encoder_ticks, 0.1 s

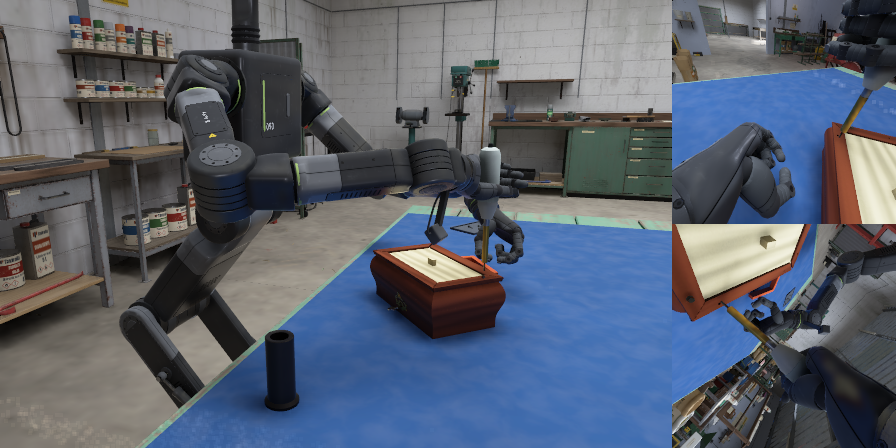R joints 54 45 -54 85 -53 35 19, 618 -138 246, 90 42 -11, -43 88 -20, 0, tips 18 66 116, 20 79 126, 4 43 122, -12 60 120, -28 86 110. L joints 43 10 -40 67 59 -49 21, 577 -42 75, -17 -64 -75, -97 26 0, 2, tips 17 -34 106, 18 -59 107, 6 -44 74, -10 -40 66, -22 -39 59. Torso joints 310. Base. Camera 630 -1067 401, -35 91 -24, 93 36 -1
2661,2564,1433,3014,1441,2451,2268,0,18,66,116,20,79,126,4,43,122,-12,60,120,-28,86,110,2541,2163,1596,2809,2724,1493,2287,2,17,-34,106,18,-59,107,6,-44,74,-10,-40,66,-22,-39,59,310,0,0,2048

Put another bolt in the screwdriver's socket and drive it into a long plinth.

2666,2561,1431,3008,1440,2455,2272,0,21,88,100,20,75,126,6,35,118,-12,60,120,-27,86,110,2540,2163,1596,2809,2725,1493,2286,2,17,-35,106,18,-59,107,6,-44,73,-10,-40,66,-21,-39,59,310,0,0,2048
